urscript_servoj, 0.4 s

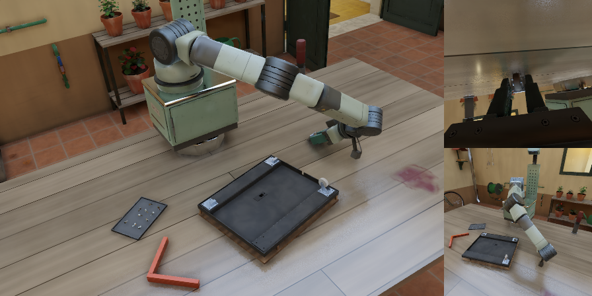R joints -20 93 50 59 -27 89 -135, 269 329 23, -76 -21 -61, 26 -97 1, 26. Camera 1191 -469 869, -73 35 -58, 48 87 -9
servoj([-0.3542, 1.6262, 0.8765, 1.0292, -0.4709, 1.5582, -2.3606])
rq_move(185)

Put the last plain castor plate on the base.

servoj([-0.3525, 1.6250, 0.8760, 1.0359, -0.4710, 1.5530, -2.3587])
rq_move(255)
